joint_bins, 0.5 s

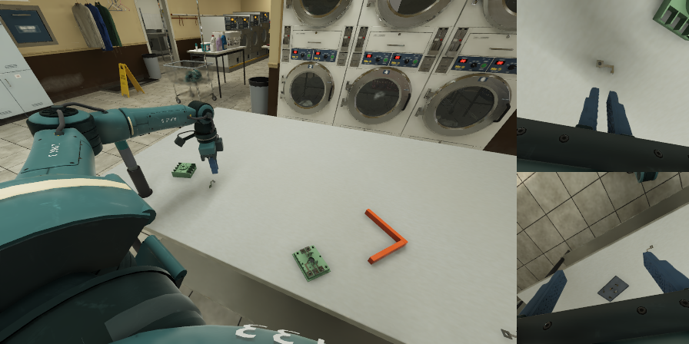R joints -5 117 21 94 119 -102 13, 369 -453 345, 0 0 -100, 0 100 0, 110. L joints 91 79 -101 81 -86 78 137, 432 534 77, 5 -4 -100, 69 72 0, 13. Torso joints 319. Base. Head 39 38. Camera 96 55 500, 61 50 -61, 64 -77 0

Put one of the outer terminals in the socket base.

128 128 128 128 128 128 128 255 114 122 124 112 133 111 131 30 128 128 128 128 128 128
